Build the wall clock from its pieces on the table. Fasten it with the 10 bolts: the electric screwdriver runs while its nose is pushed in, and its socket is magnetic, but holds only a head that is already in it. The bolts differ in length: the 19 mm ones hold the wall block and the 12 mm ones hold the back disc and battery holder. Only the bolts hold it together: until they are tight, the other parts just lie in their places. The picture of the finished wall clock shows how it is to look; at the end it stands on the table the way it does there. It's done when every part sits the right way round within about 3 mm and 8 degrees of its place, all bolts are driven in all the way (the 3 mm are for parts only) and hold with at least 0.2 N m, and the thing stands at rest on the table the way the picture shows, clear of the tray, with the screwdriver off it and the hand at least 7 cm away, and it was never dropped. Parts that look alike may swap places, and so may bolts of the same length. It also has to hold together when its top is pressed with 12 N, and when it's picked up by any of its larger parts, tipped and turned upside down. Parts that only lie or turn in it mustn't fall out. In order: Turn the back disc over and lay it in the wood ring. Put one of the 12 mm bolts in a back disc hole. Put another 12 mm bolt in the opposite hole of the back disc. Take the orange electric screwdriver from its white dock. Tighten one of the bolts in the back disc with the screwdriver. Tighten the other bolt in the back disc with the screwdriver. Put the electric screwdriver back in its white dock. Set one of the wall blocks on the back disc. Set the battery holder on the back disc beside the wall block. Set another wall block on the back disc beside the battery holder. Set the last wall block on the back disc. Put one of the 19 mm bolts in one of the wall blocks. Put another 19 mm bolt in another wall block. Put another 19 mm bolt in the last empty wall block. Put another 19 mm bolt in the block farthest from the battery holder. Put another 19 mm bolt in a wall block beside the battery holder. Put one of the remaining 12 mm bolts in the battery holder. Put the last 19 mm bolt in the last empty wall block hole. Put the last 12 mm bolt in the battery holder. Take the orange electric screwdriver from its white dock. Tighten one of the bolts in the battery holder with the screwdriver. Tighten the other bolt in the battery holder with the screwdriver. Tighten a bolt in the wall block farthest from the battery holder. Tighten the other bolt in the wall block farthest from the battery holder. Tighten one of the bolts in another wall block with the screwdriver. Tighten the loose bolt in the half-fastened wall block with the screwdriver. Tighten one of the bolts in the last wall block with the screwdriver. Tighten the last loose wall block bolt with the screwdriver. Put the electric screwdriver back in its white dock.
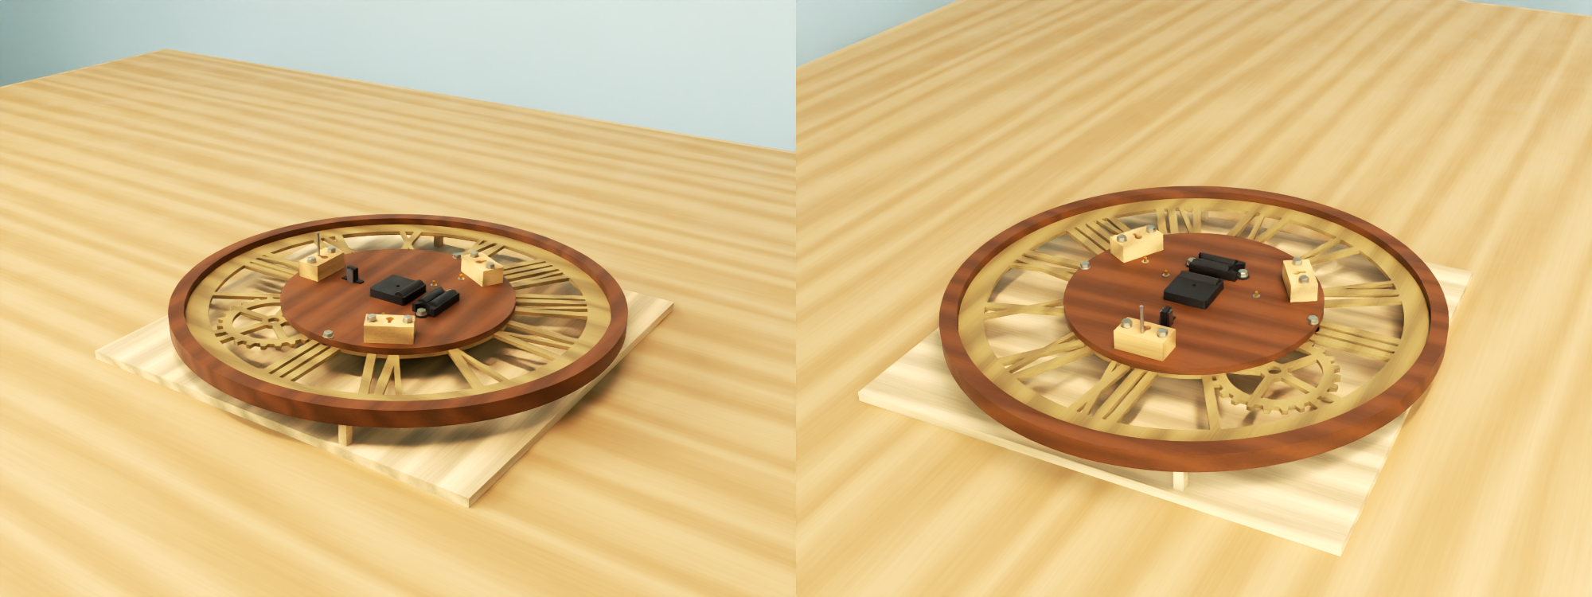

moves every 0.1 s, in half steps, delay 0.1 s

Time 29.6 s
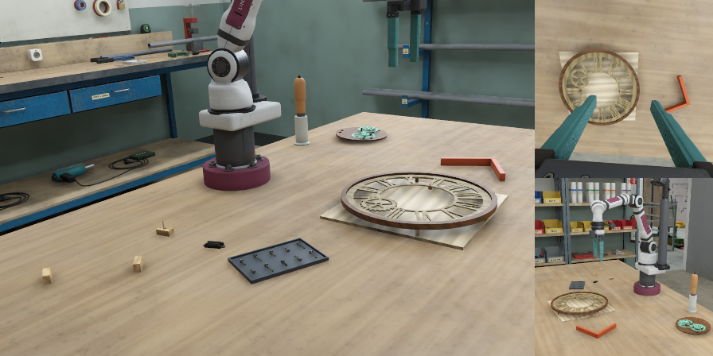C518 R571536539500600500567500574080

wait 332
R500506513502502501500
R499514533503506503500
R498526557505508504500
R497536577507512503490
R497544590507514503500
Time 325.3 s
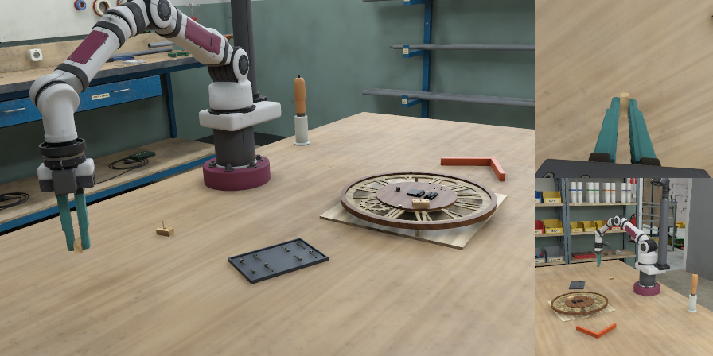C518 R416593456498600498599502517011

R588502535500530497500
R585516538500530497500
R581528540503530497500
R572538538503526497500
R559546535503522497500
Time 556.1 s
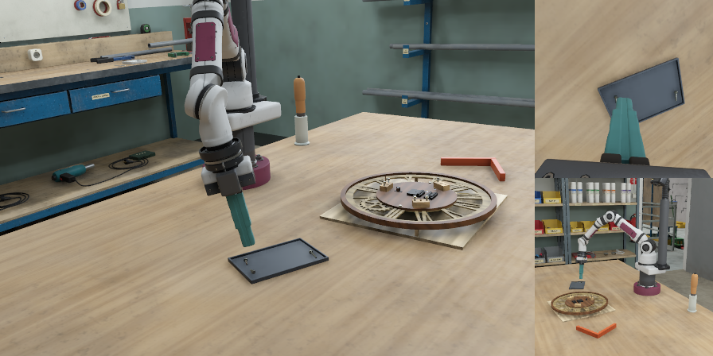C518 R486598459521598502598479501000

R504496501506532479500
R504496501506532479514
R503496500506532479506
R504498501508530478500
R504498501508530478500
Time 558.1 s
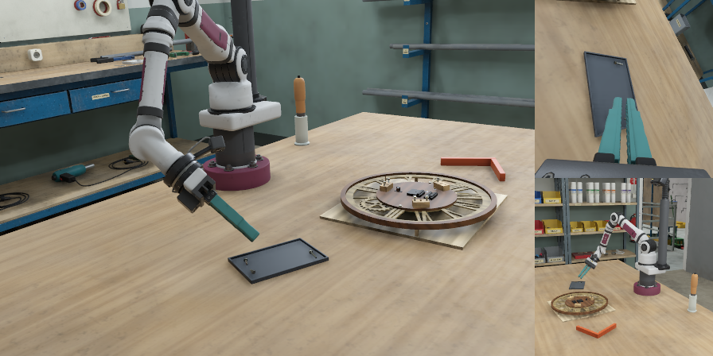C518 R489596459571564470509449414006

R498498499511532480500
R500500497511530480500
R500500497512530482500
R500498497512532482500
R497498497512532482500
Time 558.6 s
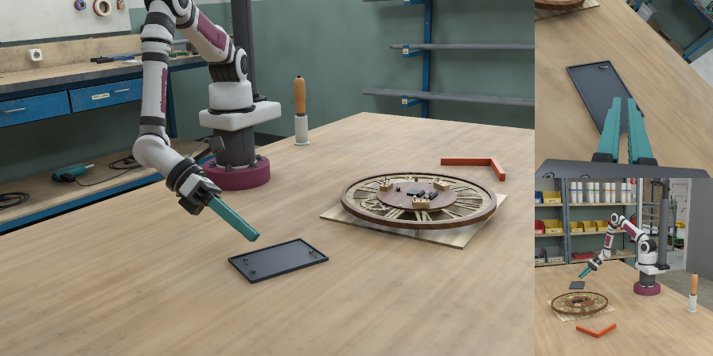C518 R489595458571555456476460412008

R497500497511530483500
R498502499511532483500
R498502499511532483505
R498502499513532484500
R496502499511532486500
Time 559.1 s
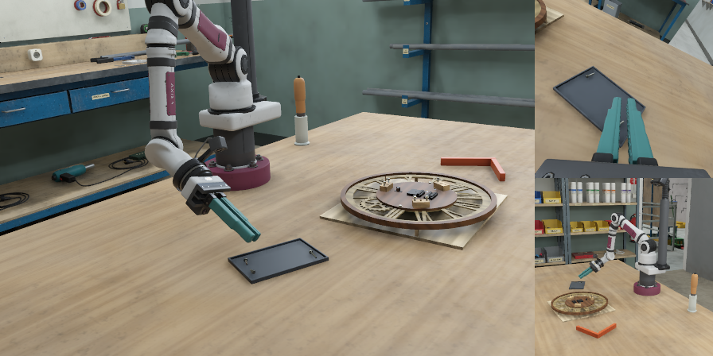C518 R488595458564550441446475420009

R496502499511534486500
R496504499510534488500
R494504501510534488500
R493504499510536490500
R493506499509536492503
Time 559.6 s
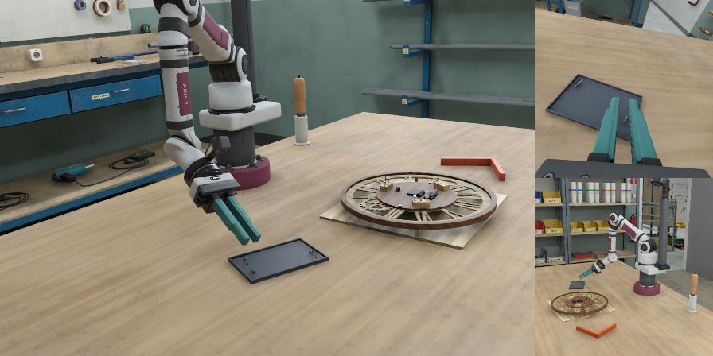C518 R487596458550549429422491438013

R493508499508536493500
R493508499508536493500
R493508502507536495495
R492510501504536498500
R493514502503532500500
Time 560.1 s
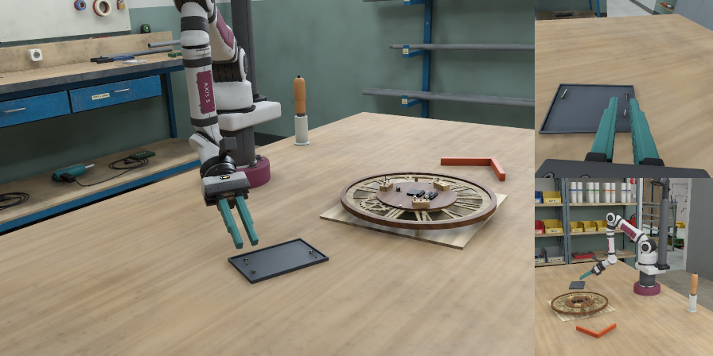C518 R485598458528552420406500467016

R496516502503522500500
R496518502502514501500
R497512500
R500504500500502500500
hold
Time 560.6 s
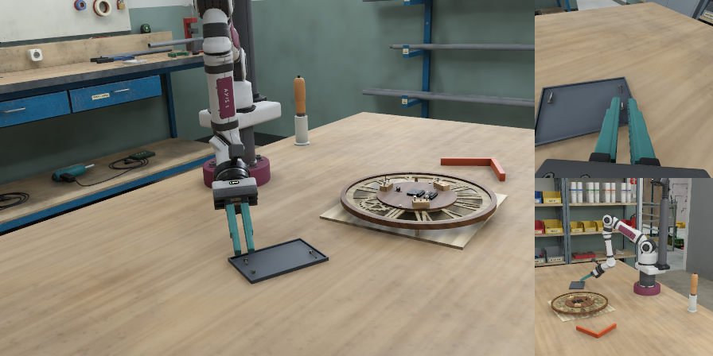C518 R484602458513554417401500484011

R500500500
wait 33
R501500498500498500500
R501502498500496500500
R501504498500494500500
R500504497500492500500
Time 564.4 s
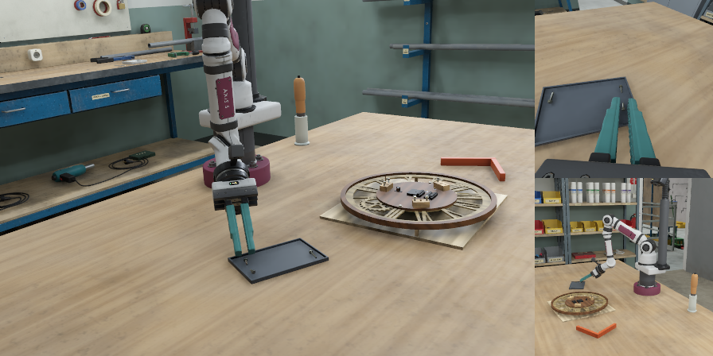C518 R484602458515554417401501483011

R500504497
R500506500
R500506500
R500508500
R500508500
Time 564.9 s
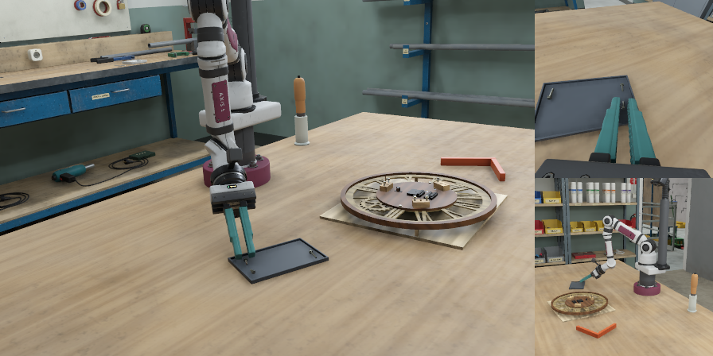C518 R484603457518554418402501479011

R500508500
R500506500
hold
hold
hold
hold
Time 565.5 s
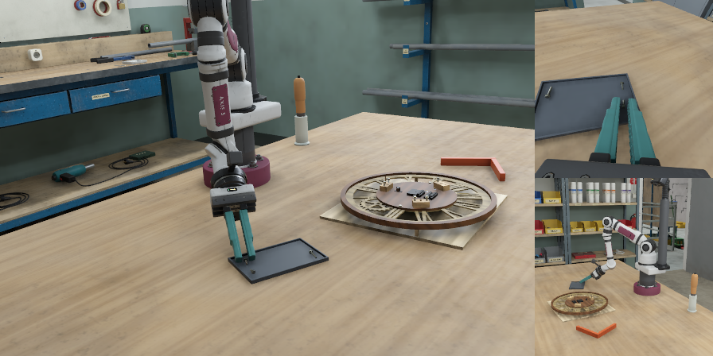C518 R484605457518554417402501479011

R500502500502498501489
hold
R500502500500500500500
hold
hold
hold
